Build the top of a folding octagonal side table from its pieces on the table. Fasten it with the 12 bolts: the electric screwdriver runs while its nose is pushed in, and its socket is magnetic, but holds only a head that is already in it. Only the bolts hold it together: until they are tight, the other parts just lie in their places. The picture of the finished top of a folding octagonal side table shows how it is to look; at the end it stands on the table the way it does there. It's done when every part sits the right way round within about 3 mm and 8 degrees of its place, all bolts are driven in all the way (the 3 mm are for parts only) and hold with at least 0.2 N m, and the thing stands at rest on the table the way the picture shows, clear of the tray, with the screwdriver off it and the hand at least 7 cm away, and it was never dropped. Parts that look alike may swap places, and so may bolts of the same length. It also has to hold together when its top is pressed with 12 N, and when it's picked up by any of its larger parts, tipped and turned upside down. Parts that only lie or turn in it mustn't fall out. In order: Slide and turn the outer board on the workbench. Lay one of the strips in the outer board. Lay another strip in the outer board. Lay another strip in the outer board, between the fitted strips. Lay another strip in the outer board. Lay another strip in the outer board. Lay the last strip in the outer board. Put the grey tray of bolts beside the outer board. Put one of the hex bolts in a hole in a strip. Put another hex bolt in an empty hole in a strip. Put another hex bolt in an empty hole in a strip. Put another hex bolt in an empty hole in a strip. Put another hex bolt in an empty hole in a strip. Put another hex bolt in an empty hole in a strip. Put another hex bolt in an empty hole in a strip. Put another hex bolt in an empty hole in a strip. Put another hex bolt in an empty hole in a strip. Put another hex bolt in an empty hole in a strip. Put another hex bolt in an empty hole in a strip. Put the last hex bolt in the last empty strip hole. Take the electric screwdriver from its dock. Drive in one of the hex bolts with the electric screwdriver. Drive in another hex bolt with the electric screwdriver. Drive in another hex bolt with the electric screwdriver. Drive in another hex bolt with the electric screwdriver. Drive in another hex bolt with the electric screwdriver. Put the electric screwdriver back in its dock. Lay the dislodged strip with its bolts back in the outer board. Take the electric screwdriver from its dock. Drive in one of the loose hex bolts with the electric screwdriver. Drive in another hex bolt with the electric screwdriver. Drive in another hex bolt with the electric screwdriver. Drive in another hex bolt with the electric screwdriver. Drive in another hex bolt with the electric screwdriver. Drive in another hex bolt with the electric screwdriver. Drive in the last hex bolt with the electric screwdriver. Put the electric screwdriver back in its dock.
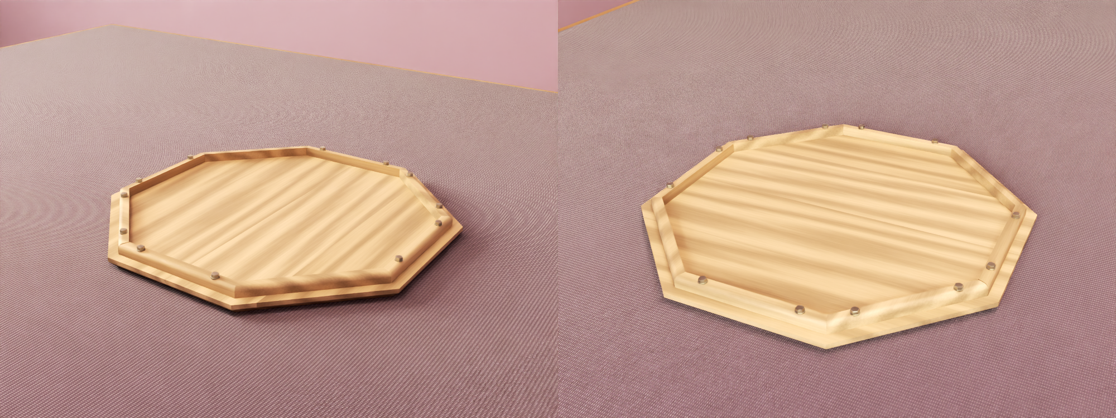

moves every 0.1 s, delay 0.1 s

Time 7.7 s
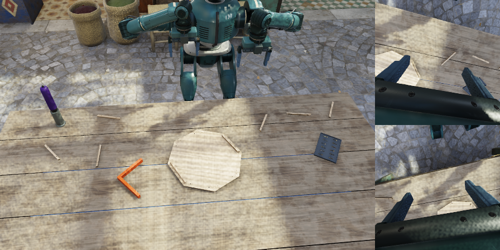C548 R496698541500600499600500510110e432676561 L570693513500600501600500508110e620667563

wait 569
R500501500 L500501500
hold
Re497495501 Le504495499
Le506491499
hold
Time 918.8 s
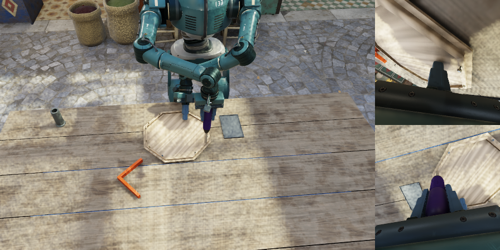C548 R521721458501600500400501490033e458665500 L497760494497576435590530531000e560677514

R500501500
R500503500
R500505500
R499507499
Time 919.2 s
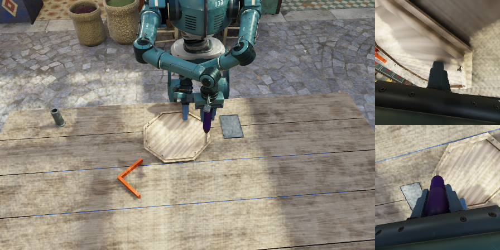C548 R521722458501600499400501490033e458665500 L497760494497576435590530531000e560677514

R499507499
R499507499
R500507499
R499507499
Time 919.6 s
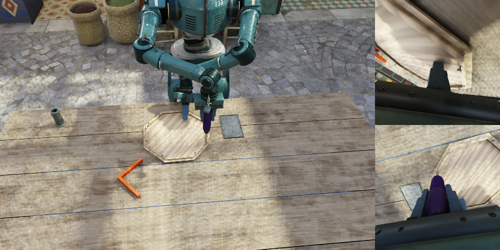C548 R521722458501600500400501490033e458665500 L497760494497576435590530531000e560677514

hold
R499507499
hold
hold
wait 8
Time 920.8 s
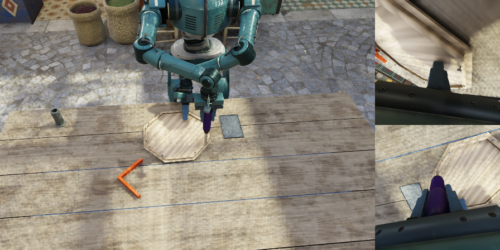C548 R521722458501600500400501490033e458665500 L497760494497576435590530531000e560677514

hold
hold
hold
hold
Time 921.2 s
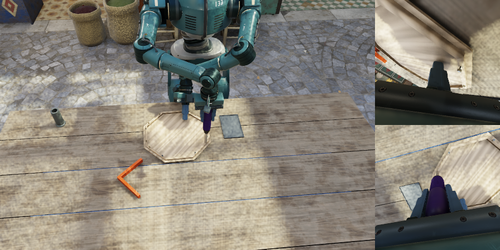C548 R521722458501600500400501490033e458665500 L497760494497576435590530531000e560677514

hold
hold
hold
hold
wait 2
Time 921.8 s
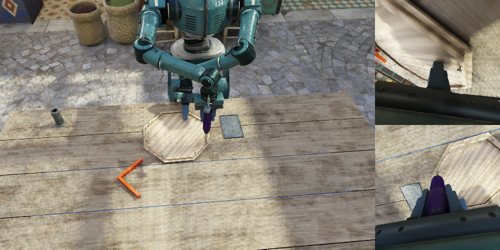C548 R521722458501600500400501490033e458665500 L497760494497576435590530531000e560677514

hold
hold
hold
hold
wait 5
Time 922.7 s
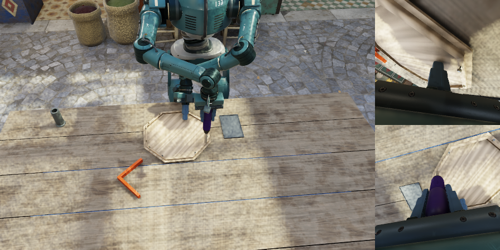C548 R521722458501600500400501490033e458665500 L497760494497576435590530531000e560677514

hold
hold
hold
hold
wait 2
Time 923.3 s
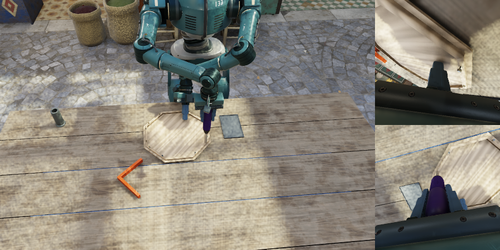C548 R521722458501600500400501490033e458665500 L497760494497576435590530531000e560677514

hold
hold
hold
hold
hold
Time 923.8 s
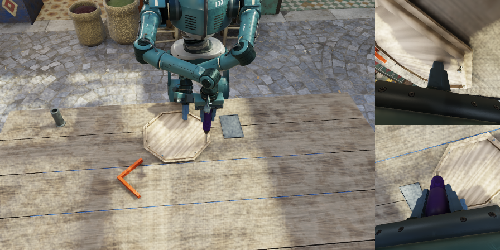C548 R521722458501600500400501490033e458665500 L497760494497576435590530531000e560677514

hold
hold
hold
hold
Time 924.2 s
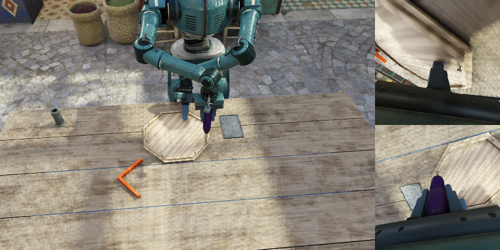C548 R521722458501600500400501490033e458665500 L497760494497576435590530531000e560677514

hold
hold
hold
hold
hold
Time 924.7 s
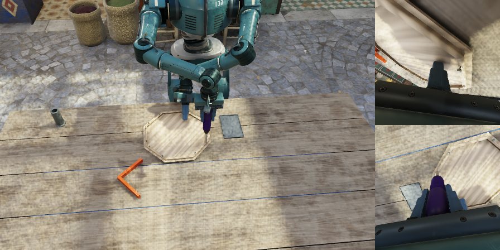C548 R521722458501600500400501490033e458665500 L497760494497576435590530531000e560677514

hold
hold
hold
hold
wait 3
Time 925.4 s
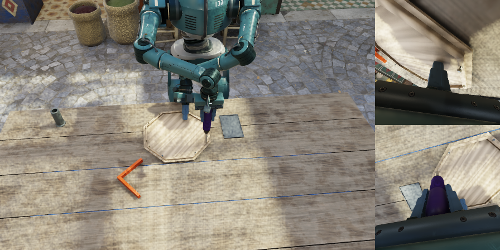C548 R521722458501600500400501490033e458665500 L497760494497576435590530531000e560677514

hold
hold
R499506500
R499502500
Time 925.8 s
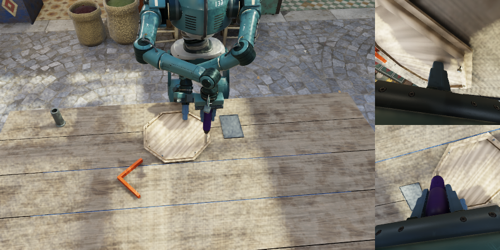C548 R521722458501600500400501490033e458665500 L497760494497576435590530531000e560677514

R499495499
R499485498
R496478494
R487478484
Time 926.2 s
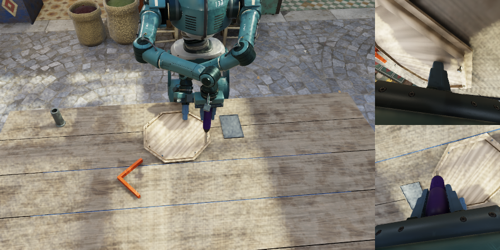C548 R520716457501600500400501490033e458662500 L497760494497576435590530531000e560677514

R478487475
R474494470
R476496471
R484497479
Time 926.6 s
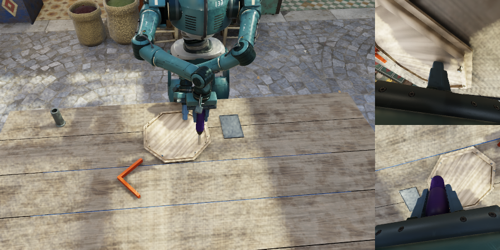C548 R510713446501600500400501491033e457660500 L497760494497576435590530531000e560677514

R491497487
R496498494
hold
hold
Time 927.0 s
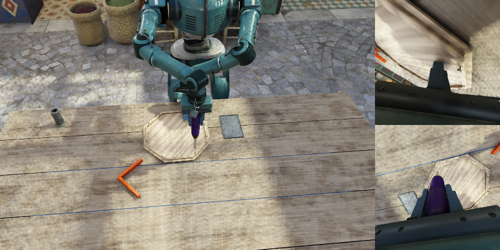C548 R509713443501600500400501490033e458660500 L497760494497576435590530531000e560677514

hold
hold
hold
hold
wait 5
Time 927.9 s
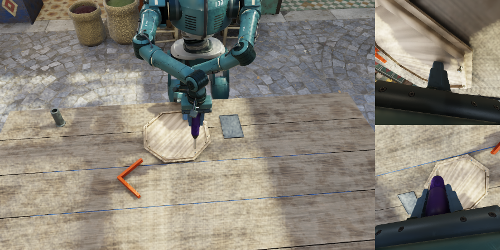C548 R509713443501600500400501490033e458660500 L497760494497576435590530531000e560677514

hold
hold
hold
hold
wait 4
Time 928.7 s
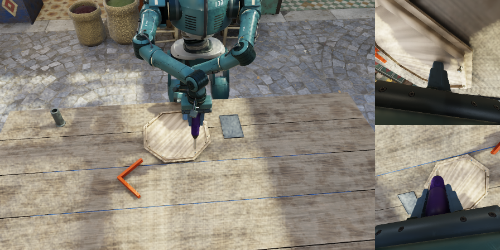C548 R509713443501600500400501490033e458660500 L497760494497576435590530531000e560677514

hold
hold
hold
hold
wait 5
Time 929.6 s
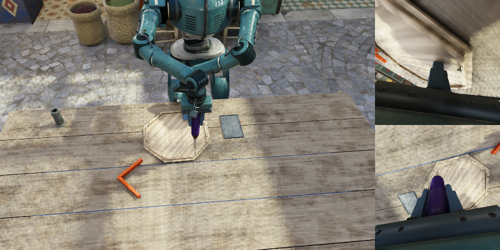C548 R509713443501600500400501490033e458660500 L497760494497576435590530531000e560677514

hold
hold
hold
hold
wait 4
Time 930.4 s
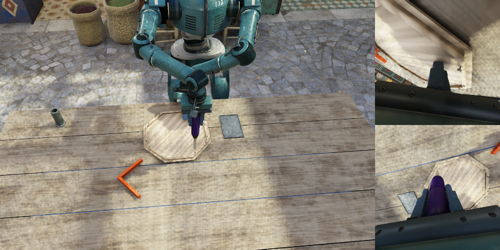C548 R509713443501600500400501490033e458660500 L497760494497576435590530531000e560677514

hold
hold
hold
hold
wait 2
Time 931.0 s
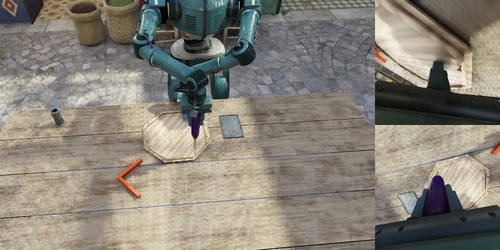C548 R509713443501600500400501490033e458660500 L497760494497576435590530531000e560677514

hold
hold
hold
hold
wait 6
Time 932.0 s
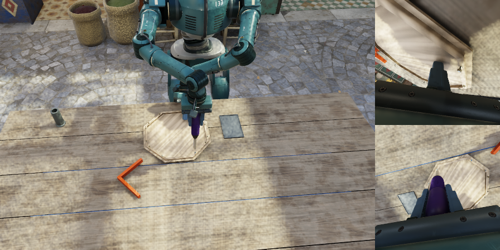C548 R509713443501600500400501490033e458660500 L497760494497576435590530531000e560677514

hold
hold
hold
hold
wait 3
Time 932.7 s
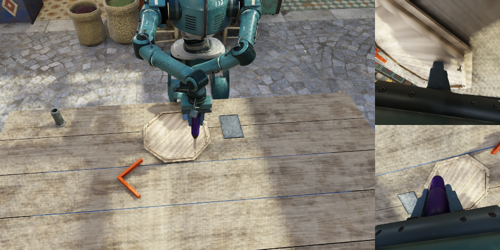C548 R509713443501600500400501490033e458660500 L497760494497576435590530531000e560677514

hold
hold
hold
hold
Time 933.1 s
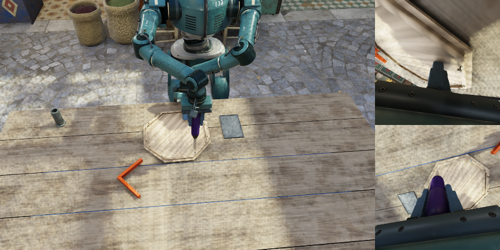C548 R509713443501600500400501490033e458660500 L497760494497576435590530531000e560677514

hold
hold
hold
hold
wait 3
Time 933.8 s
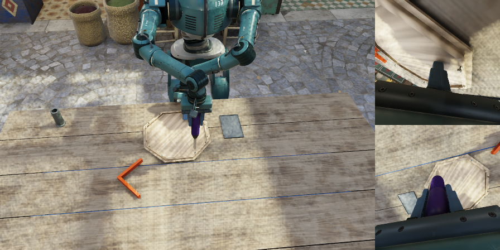C548 R509713443501600500400501490033e458660500 L497760494497576435590530531000e560677514

hold
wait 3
R500501499
R501504499
R501507498
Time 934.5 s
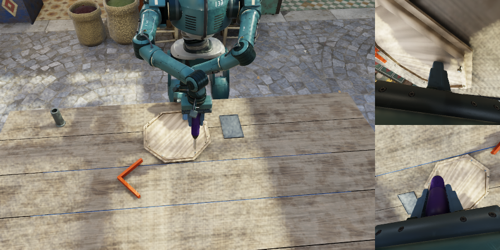C548 R509714443501600500400501490033e458660500 L497760494497576435590530531000e560677514

R501511498
R501512499
R501510500
R500507499 L501507499
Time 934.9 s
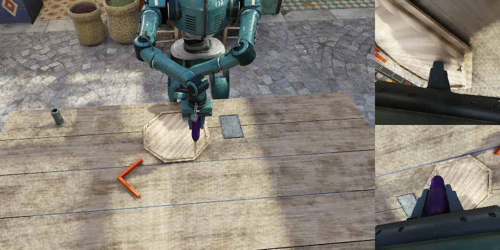C548 R509719443501600500400501490033e458662500 L497760494497576435590530531000e560677514

R500505499 L500503500
R500505499 L501498498502500501500
R500505499 L501491492505501502500
R500507500 L501487483509502505500
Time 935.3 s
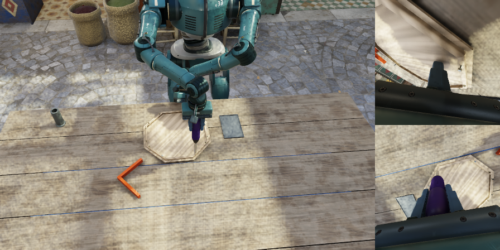C548 R509720443501600500400501490033e459663500 L498758493496578438590530532000e562675513

R500508500 L501492471516503508500
R500509499 L502499462520504511500
L502502457522505512500
R500508500 L502502458522505512500
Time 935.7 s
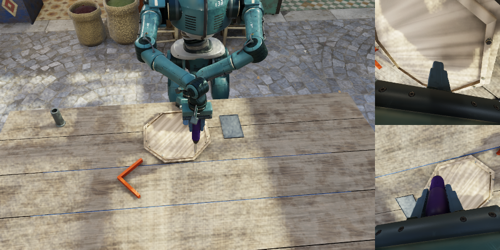C548 R509720443500600500400500490033e460664500 L498757479482590461587533535000e574671511

L500501464518504511500
L500503474514503509500
L500509487508502506500
R499507499 L501512495
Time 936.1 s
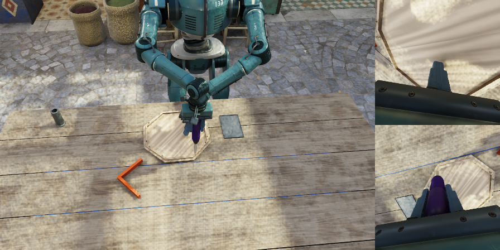C548 R509721443500600500400500490033e459664500 L498759467468593481584537539000e576676512

L500510499
L500506499
L501505499
L501506500
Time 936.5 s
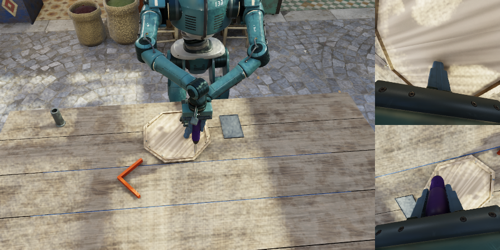C548 R509721443500600500400501490033e460664500 L499762467468593481584537539000e576678513

R500507500 L500506500
L500506500
hold
hold
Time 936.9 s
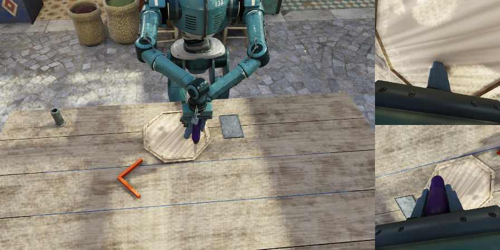C548 R509721443500600500400500490033e459664500 L499762467468593481584538539000e576679513

R499507499
hold
R499507499
hold
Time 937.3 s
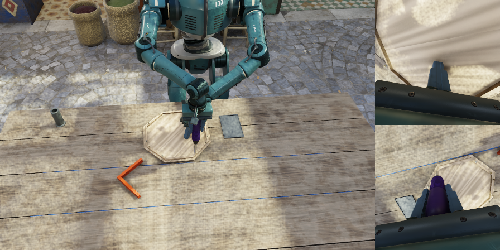C548 R509721443500600500400500490033e459664500 L499762467468593481584538539000e576679513

R500508499
hold
hold
hold
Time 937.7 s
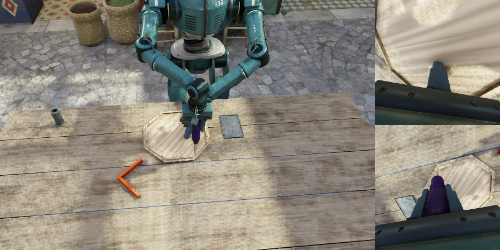C548 R509722443500600500400500490033e460664500 L499762467468593481584538539000e576679513

hold
R499508499
hold
hold
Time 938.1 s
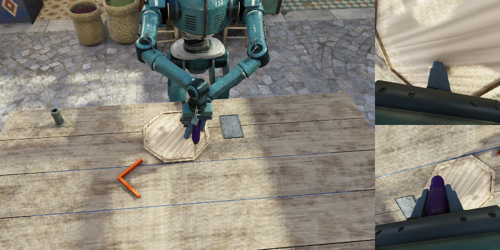C548 R509722443500600500400500490033e459664500 L499762467468593481584538539000e576679513

R500508499
hold
hold
hold
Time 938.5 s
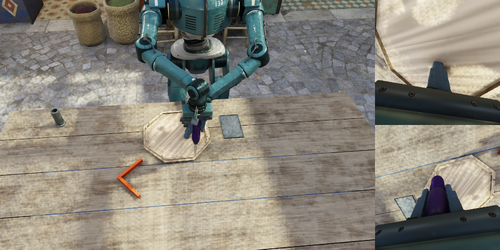C548 R509722443500600500400500490033e460664500 L499762467468593481584538539000e576679513

hold
R499508499
hold
hold
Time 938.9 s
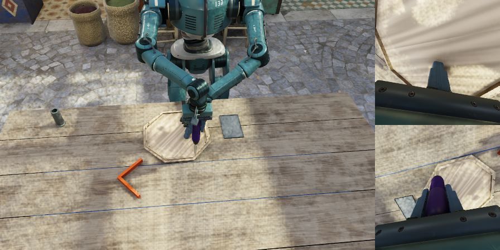C548 R509722443500600500400500490033e460665500 L499762467468593481584538539000e576679513

hold
hold
hold
hold
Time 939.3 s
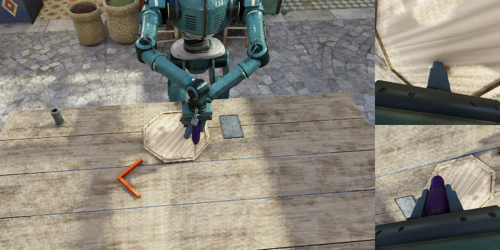C548 R509722443500600500400500490033e459665500 L499762467468593481584538539000e576679513

hold
hold
hold
hold
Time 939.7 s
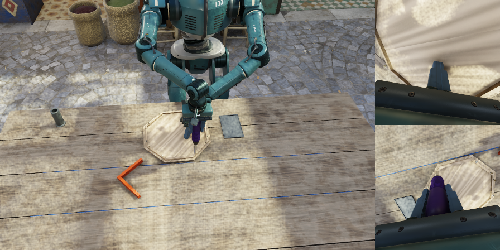C548 R509722443500600500401500490033e459665500 L499762467468593481584538539000e576679513

hold
hold
hold
hold
hold
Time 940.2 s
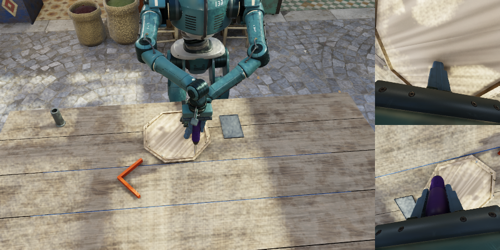C548 R509722443500600500400500490033e459665500 L499762467468593481584538539000e576679513

hold
hold
hold
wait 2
R500503499
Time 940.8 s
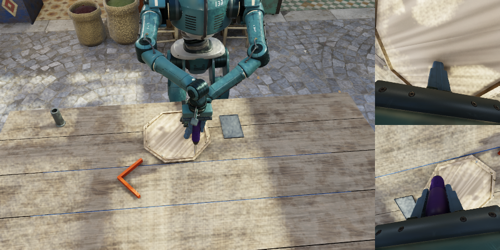C548 R509722443500600500400500490033e459665500 L499762467468593481584538539000e576679513

R500498499
R500490499
R499481499
R489476498
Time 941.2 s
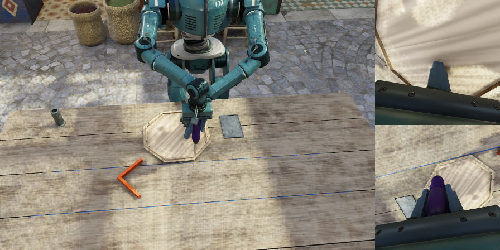C548 R509717443501600500400501490033e459663500 L499762467467593481584537539000e576679513

R476484497
R463493495
R457495494
R454496494
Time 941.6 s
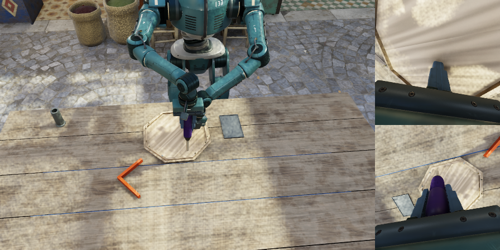C548 R496714441501600500400501491033e448660501 L499762467468593481584537539000e576679513

R454497494
R457497495
R462498496
R472499497
